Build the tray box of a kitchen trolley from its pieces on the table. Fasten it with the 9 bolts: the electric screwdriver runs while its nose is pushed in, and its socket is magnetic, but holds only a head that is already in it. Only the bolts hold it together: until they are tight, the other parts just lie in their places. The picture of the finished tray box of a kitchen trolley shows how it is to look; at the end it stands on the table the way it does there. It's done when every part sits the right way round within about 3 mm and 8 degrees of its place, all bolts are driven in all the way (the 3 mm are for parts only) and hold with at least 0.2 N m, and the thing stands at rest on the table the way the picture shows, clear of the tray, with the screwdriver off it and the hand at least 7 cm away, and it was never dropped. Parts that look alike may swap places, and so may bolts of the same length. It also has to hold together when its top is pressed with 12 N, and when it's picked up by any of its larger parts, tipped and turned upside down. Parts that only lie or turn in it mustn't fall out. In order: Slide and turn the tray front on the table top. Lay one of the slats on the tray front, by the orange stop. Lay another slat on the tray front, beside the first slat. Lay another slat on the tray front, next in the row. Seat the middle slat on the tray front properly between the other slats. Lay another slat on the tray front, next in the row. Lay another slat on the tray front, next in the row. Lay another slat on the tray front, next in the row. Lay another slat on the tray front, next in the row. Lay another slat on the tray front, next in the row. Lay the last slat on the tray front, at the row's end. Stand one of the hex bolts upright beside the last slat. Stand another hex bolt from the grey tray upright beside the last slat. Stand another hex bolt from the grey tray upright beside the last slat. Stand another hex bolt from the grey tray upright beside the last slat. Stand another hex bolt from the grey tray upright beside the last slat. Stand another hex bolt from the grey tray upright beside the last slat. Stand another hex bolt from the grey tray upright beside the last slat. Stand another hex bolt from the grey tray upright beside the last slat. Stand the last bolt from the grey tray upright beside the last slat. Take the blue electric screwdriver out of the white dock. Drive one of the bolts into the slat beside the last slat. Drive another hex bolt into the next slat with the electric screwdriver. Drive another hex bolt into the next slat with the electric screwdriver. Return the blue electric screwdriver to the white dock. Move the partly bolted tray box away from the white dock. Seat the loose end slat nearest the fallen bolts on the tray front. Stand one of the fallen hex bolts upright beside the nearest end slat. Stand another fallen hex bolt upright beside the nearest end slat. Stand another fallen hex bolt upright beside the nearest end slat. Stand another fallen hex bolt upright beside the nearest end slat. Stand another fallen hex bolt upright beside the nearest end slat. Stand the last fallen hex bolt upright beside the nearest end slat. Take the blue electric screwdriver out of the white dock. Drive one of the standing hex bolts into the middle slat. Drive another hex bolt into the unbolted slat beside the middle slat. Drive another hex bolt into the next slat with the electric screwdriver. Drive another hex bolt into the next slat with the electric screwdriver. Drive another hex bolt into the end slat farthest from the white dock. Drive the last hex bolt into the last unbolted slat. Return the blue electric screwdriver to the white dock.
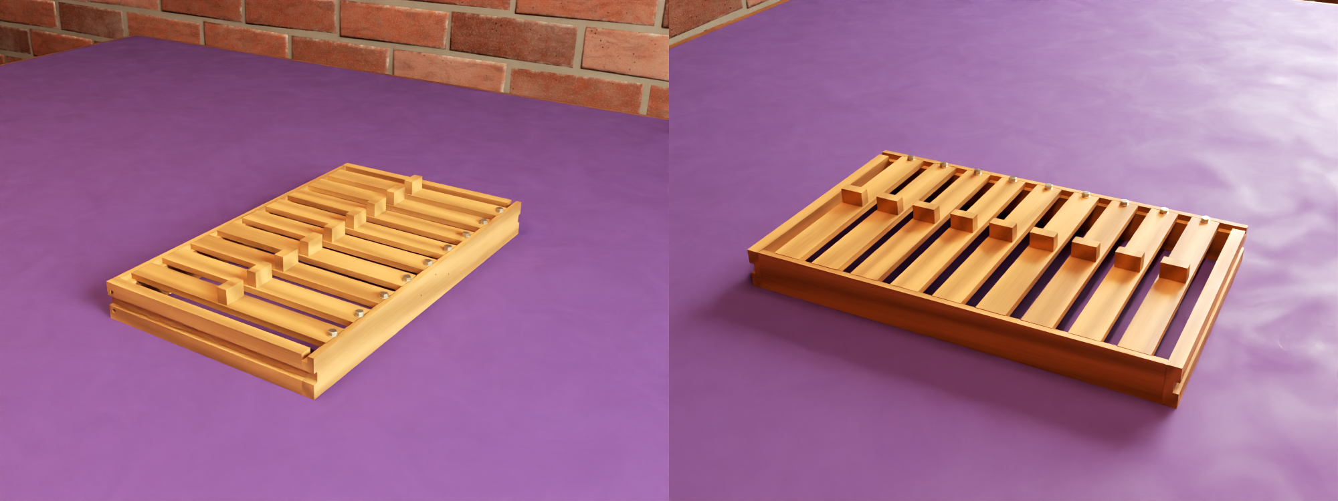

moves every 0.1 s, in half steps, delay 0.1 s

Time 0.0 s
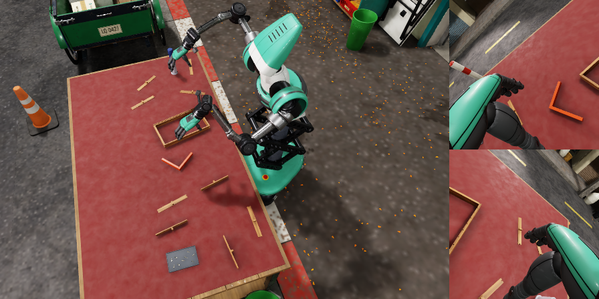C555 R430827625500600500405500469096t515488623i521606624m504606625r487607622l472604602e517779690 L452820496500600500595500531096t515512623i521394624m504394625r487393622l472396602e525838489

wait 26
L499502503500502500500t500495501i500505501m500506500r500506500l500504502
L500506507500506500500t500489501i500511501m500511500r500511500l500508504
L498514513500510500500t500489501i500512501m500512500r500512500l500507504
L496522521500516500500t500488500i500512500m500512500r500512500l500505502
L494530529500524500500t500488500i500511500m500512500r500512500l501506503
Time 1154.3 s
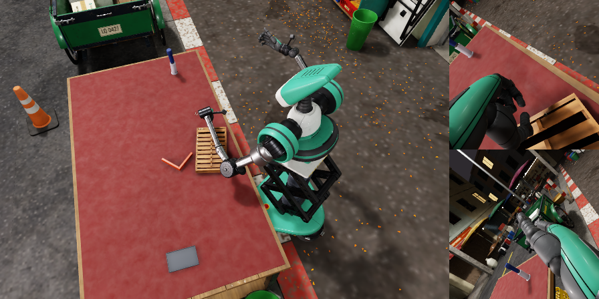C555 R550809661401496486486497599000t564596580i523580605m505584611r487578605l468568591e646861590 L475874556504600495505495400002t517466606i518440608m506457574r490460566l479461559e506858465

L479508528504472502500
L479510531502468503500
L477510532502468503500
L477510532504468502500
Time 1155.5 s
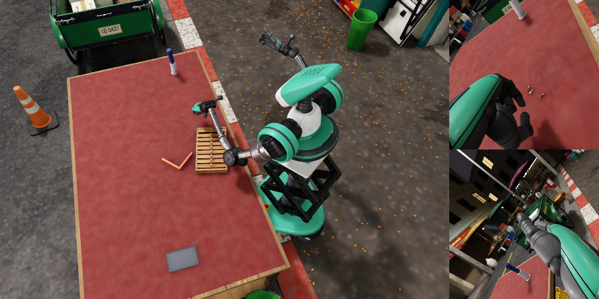C555 R550809661401496486486497599000t564596580i523580605m505584611r487578605l468568591e646861590 L460880576501600502568501426002t517466606i518440608m506457574r490460566l479461559e510858483

L483508523500476504500
L488506519502480503500e494486517
L491502512501486502500
L494500506
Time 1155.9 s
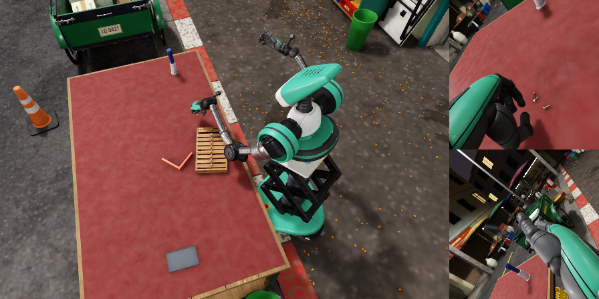C555 R550809661401496486486497599000t564596580i523580605m505584611r487578605l468568591e646861590 L456883581498600503580503440002t517466606i518440608m506457574r490460566l479461559e510856489

hold
hold
hold
hold
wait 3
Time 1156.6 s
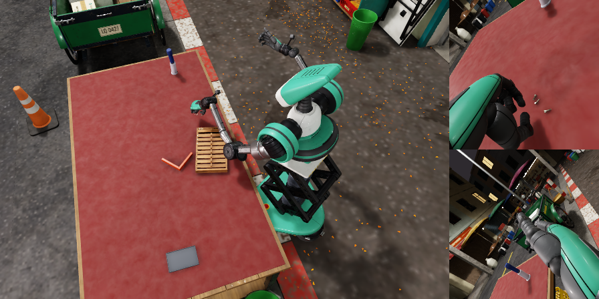C555 R550809661401496486486497599000t564596580i523580605m505584611r487578605l468568591e646861590 L456883582498600503582503442002t517466606i518440608m506457574r490460566l479461559e510855490

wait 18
L500500500
L503510505500502500500
L507522512500508500500e496498498
L511536519500514500500e490492494
L511544524501516502500
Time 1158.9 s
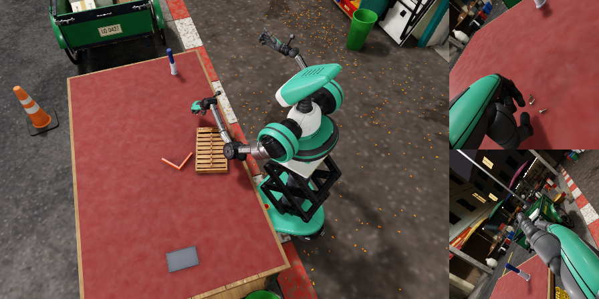C555 R550809661401496486486497599000t564596580i523580605m505584611r487578605l468568591e646861590 L457886584498600503579503439002t517466606i518440608m506457574r490460566l479461559e510855490

L510542517500512500500
L508534509500506500500e501502502
L502522503
L500512500
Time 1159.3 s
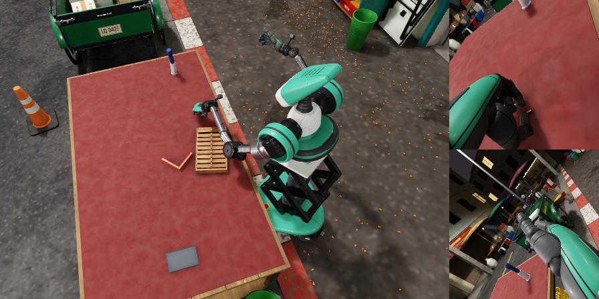C555 R550809661401496486486497599000t564596580i523580605m505584611r487578605l468568591e646861590 L458895587497600502575504434002t517466606i518440608m506457574r490460566l479461559e509854491

hold
hold
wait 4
L499502498
L499504498
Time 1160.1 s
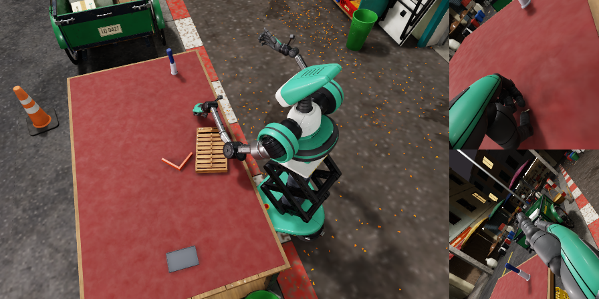C555 R550809661401496486486497599000t564596580i523580605m505584611r487578605l468568591e646861590 L458895587497600503575504434002t517466606i518440608m506457574r490460566l479461559e509854490

L502504499
hold
L502502499
L500502500
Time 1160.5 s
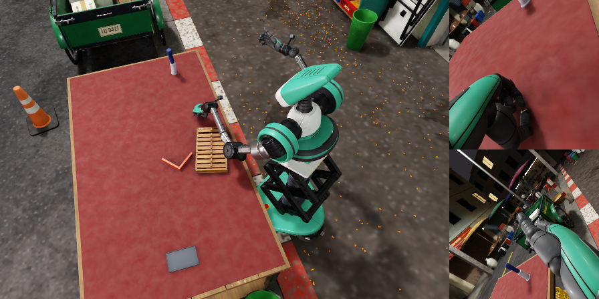C555 R550809661401496486486497599000t564596580i523580605m505584611r487578605l468568591e646861590 L458896587497600503575504434002t517466606i518440608m506457574r490460566l479461559e510855490

L500502500
L500502500
hold
L500500500
hold
hold
Lt501500501
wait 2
L500500500i500501500
Lt500496500i500505500
hold
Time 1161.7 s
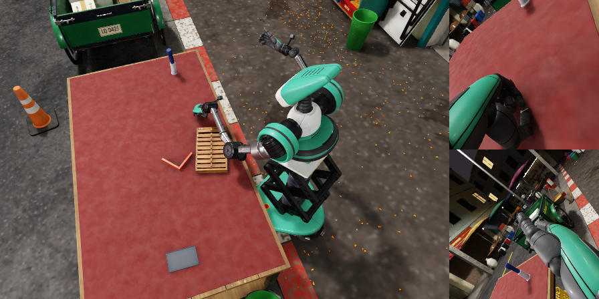C555 R550809661401496486486497599000t564596580i523580605m505584611r487578605l468568591e646861590 L458896587497600503575504434002t518465607i518440608m506457574r490460566l479461559e510855490

Li501505500
Lt500498500i501505500
hold
Lt500497500i500503500
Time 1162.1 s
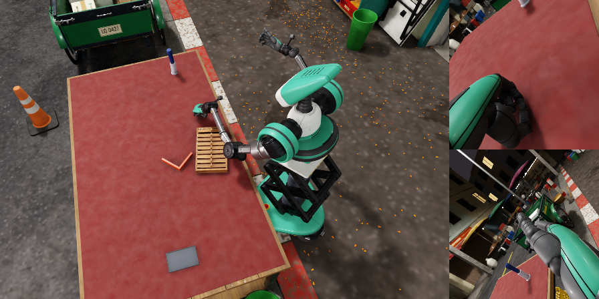C555 R550809661401496486486497599000t564596580i523580605m505584611r487578605l468568591e646861590 L458896587497600503575504434000t518461606i519446608m506457574r490460566l479461559e510855490

L500502500t500500499i500501499
Lm500500499r500500499l500500499
Lm500500498r500500498
Ll500500498
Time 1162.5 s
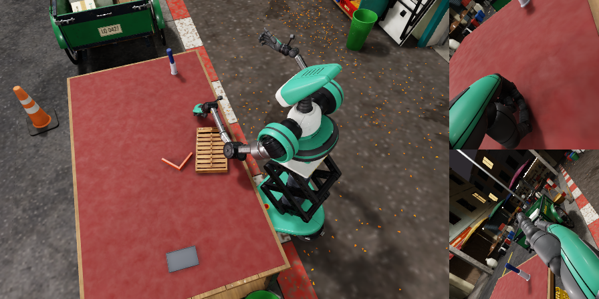C555 R550809661401496486486497599000t564596580i523580605m505584611r487578605l468568591e646861590 L458897587497600503575504434000t517461606i519448608m506457574r490460566l479461559e510855490

Lt500499500m500500498r500500498
L501502497
hold
hold
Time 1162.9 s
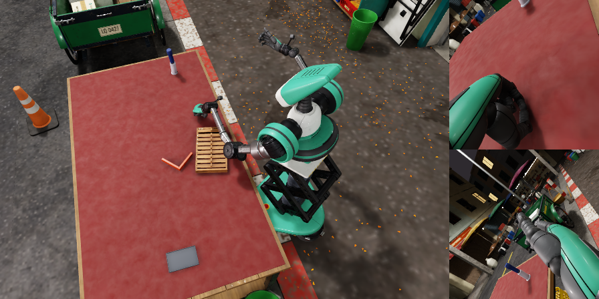C555 R550809661401496486486497599000t564596580i523580605m505584611r487578605l468568591e646861590 L458897587497600503575504434000t518461606i519448607m506457572r490460563l479460557e510855490

hold
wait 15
Le544524523
hold
L502502499
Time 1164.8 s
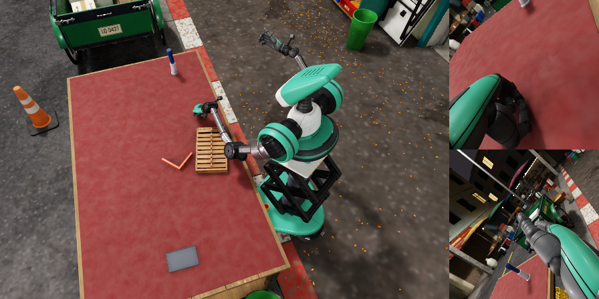C555 R550809661401496486486497599000t564596580i523580605m505584611r487578605l468568591e646861590 L458897587497600503575504433000t517461606i519448607m506457571r490460563l479461557e513857492

L498500501e492496498
L498496501
L500492500e487494494
L501488502
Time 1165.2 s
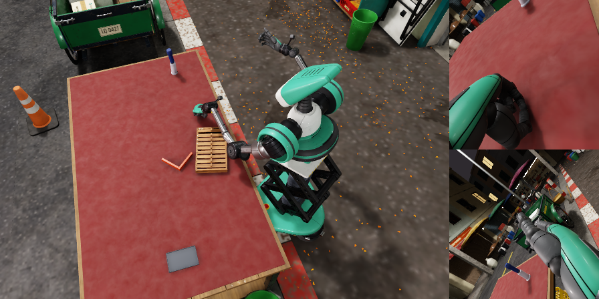C555 R550809661401496486486497599000t564596580i523580605m505584611r487578605l468568591e646861590 L458897587497600503575504434000t517461606i519448607m506457571r490460563l479461557e514857493

L501482502e485490495
L501472502e479484491
L499462498e474480492
L499446498
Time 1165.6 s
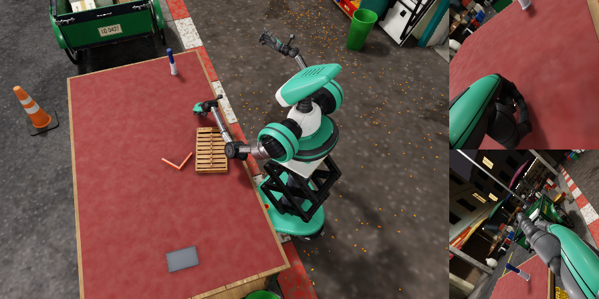C555 R550809661401496486486497599000t564596580i523580605m505584611r487578605l468568591e646861590 L458893587497600503575504434000t517461606i519448608m506457571r490460563l479461557e511855491

L502434499
L503428501
L502432499
L499448498
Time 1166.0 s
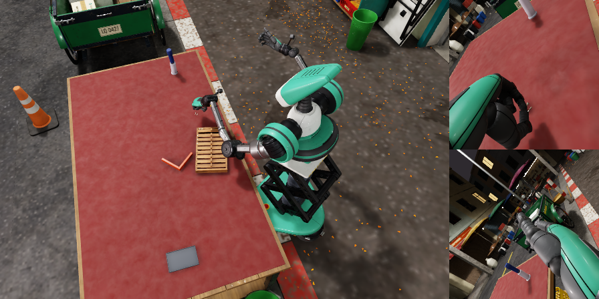C555 R550809661401496486486497599000t564596580i523580605m505584611r487578605l468568591e646861590 L459880587497600503575504434000t517461606i519448608m506457571r490460563l479461557e507851491

L499468498
L500484500
hold
hold
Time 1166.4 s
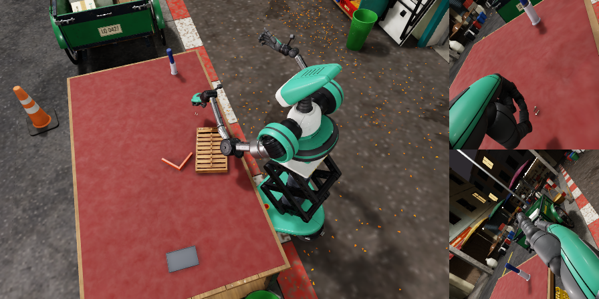C555 R550809661401496486486497599000t564596580i523580605m505584611r487578605l468568591e646861590 L458872587497600503575504434000t517461606i519448608m506457571r490460563l479461557e506849492

hold
hold
L500498500
hold
hold
L500500500
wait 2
L502500496500502500500
L507502492500506500500
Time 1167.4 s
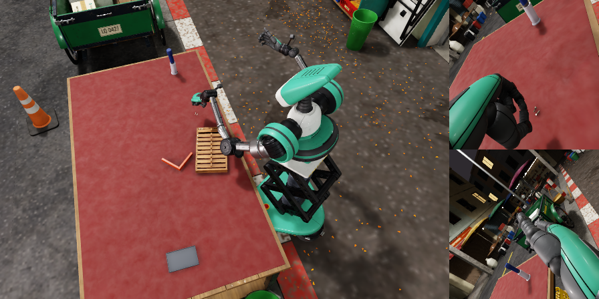C555 R550809661401496486486497599000t564596580i523580605m505584611r487578605l468568591e646861590 L458872587497600503574504433000t517461606i519448608m506457571r490460563l479461557e506849493

L512504484499512498500
L517504474499518498500
L524504465498524497500
L532506459498530497500
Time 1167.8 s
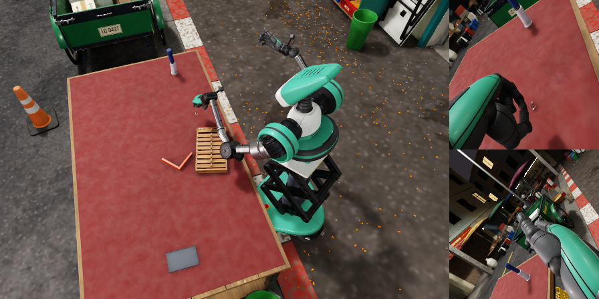C555 R550809661401496486486497599000t564596580i523580605m505584611r487578605l468568591e646861590 L462873583498600502567503426000t517461606i519448608m506457571r490460563l479461557e505851488

L536508454497534495500e491514445
L535508452497534495500
L536508454497534495500
L536508454497534495500
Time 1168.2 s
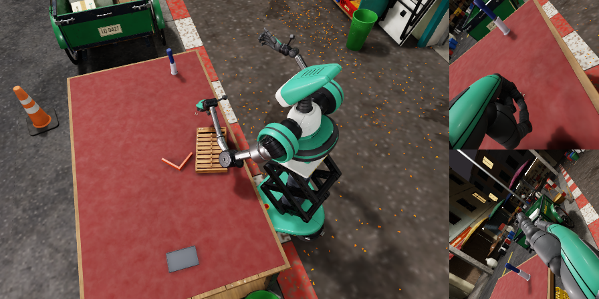C555 R550809661401496486486497599000t564596580i523580605m505584611r487578605l468568591e646861590 L469874573501600501547500412000t517461606i519448608m506457571r490460563l479461557e504855477

L536508454495534496500
L536508454495536496500
L536508454495536496500
L534508455495534496500
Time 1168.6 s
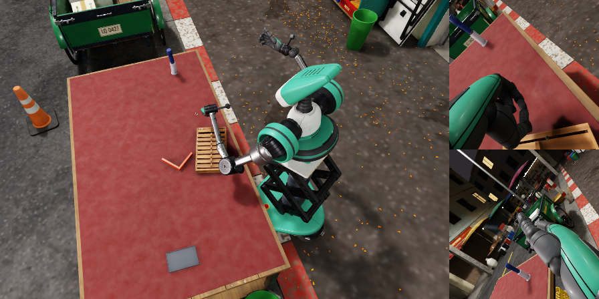C555 R550809661401496486486497599000t564596580i523580605m505584611r487578605l468568591e646861590 L477876563503600497523497403000t517461606i519448607m506457571r490460563l479461557e504856467

L528514461496530498500
L521520469496524498500
L516524479498514497500
L509526488499506498500
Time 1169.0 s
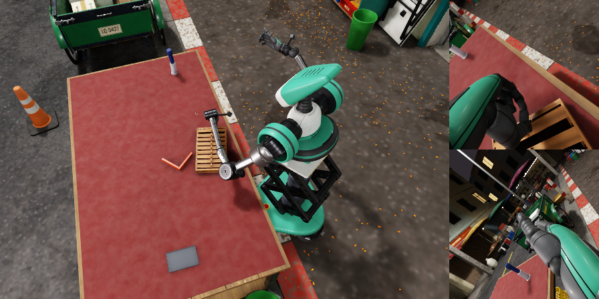C555 R550809661401496486486497599000t564596580i523580605m505584611r487578605l468568591e646861590 L483880555504600494503494400000t517461606i519448607m506457571r490460563l479461557e504857459

L504522495
L502514499
L500506500
L500502500
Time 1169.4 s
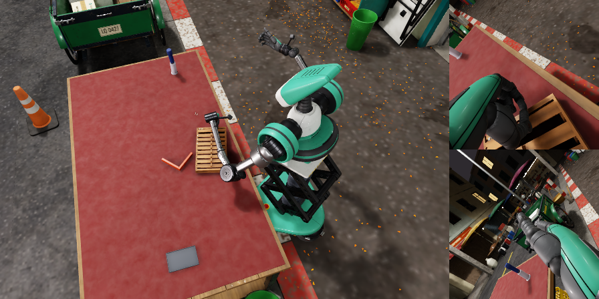C555 R550809661401496486486497599000t564596580i523580605m505584611r487578605l468568591e646861590 L484884554504600494501494400000t517461606i519448607m506457571r490460563l479461557e506858457

hold
L500500500
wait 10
L500500500
L500504500t501500500
L500508500
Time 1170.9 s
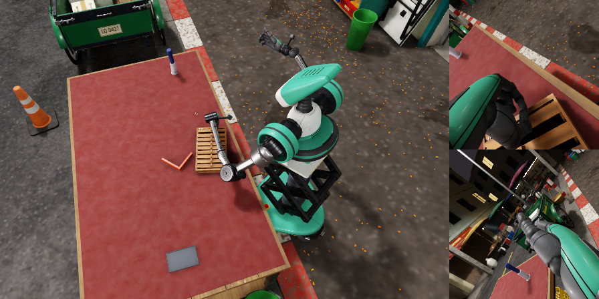C555 R550809661401496486486497599000t564596580i523580605m505584611r487578605l468568591e646861590 L484884555504600494501494400000t517461606i519448607m506457571r490460563l479461557e506858457

L500512500
L500512500
L502512499
L502508499
